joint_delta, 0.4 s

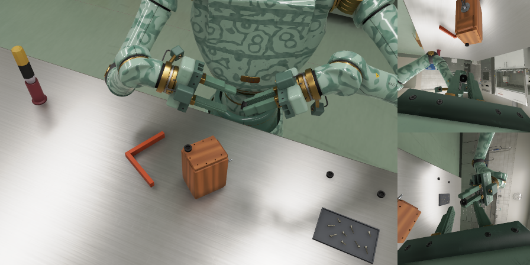R joints 48 25 -16 116 126 -98 -101, 457 -57 302, 1 95 -33, -17 32 93, 44. L joints 71 39 -53 121 105 -64 -4, 457 -4 286, 13 -87 -47, 98 5 18, 18. Torso joints 259. Base. Camera 1066 -32 933, -62 -9 -78, -14 99 0

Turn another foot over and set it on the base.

R493493503499497505494500 L492494505496500511492482 B500500500
